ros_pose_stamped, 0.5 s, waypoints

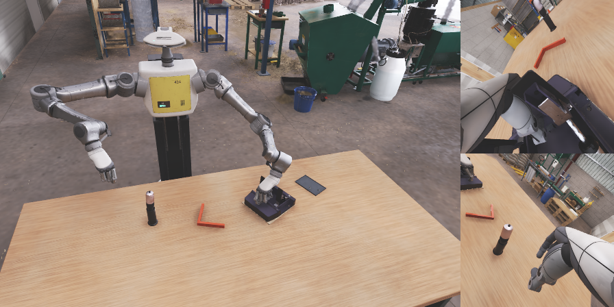R 620 -320 1019, 1 0 -100, 90 44 1, 13, tips 16 30 122, 18 71 123, 7 47 80, -11 43 71. L 694 377 807, 16 0 -99, -45 89 -7, 24, tips 15 -23 121, 17 -79 123, 7 -47 78, -11 -44 70. Base. Camera 1701 -103 1892, -78 23 -58, 25 97 4
right_pose: {position: {x: 0.6197, y: -0.3198, z: 1.0195}, orientation: {x: 0.529, y: 0.849, z: 0.003, w: 0.002}}
right_gripper: {position: 0.0128}
right_thumb: {thumb_x: 0.0163, thumb_y: 0.0304, thumb_z: 0.1223}
right_index: {index_x: 0.0179, index_y: 0.0713, index_z: 0.1231}
right_middle: {middle_x: 0.0067, middle_y: 0.0475, middle_z: 0.0800}
right_ring: {ring_x: -0.0109, ring_y: 0.0433, ring_z: 0.0715}
left_pose: {position: {x: 0.6938, y: 0.3772, z: 0.8066}, orientation: {x: -0.231, y: 0.970, z: -0.017, w: 0.079}}
left_gripper: {position: 0.0238}
left_thumb: {thumb_x: 0.0152, thumb_y: -0.0229, thumb_z: 0.1215}
left_index: {index_x: 0.0168, index_y: -0.0789, index_z: 0.1234}
left_middle: {middle_x: 0.0066, middle_y: -0.0470, middle_z: 0.0784}
left_ring: {ring_x: -0.0106, ring_y: -0.0438, ring_z: 0.0695}
base: {forward: 0.0000, left: 0.0000, turn_left: 0.000}

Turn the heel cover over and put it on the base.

right_pose: {position: {x: 0.6199, y: -0.3196, z: 1.0194}, orientation: {x: 0.529, y: 0.849, z: 0.003, w: 0.002}}
right_gripper: {position: 0.0125}
right_thumb: {thumb_x: 0.0161, thumb_y: 0.0303, thumb_z: 0.1222}
right_index: {index_x: 0.0179, index_y: 0.0711, index_z: 0.1231}
right_middle: {middle_x: 0.0067, middle_y: 0.0475, middle_z: 0.0801}
right_ring: {ring_x: -0.0109, ring_y: 0.0435, ring_z: 0.0710}
left_pose: {position: {x: 0.6921, y: 0.3802, z: 0.8056}, orientation: {x: -0.231, y: 0.970, z: -0.015, w: 0.075}}
left_gripper: {position: 0.0261}
left_thumb: {thumb_x: 0.0145, thumb_y: -0.0214, thumb_z: 0.1223}
left_index: {index_x: 0.0164, index_y: -0.0806, index_z: 0.1231}
left_middle: {middle_x: 0.0066, middle_y: -0.0470, middle_z: 0.0808}
left_ring: {ring_x: -0.0106, ring_y: -0.0436, ring_z: 0.0716}
base: {forward: 0.0000, left: 0.0002, turn_left: 0.000}
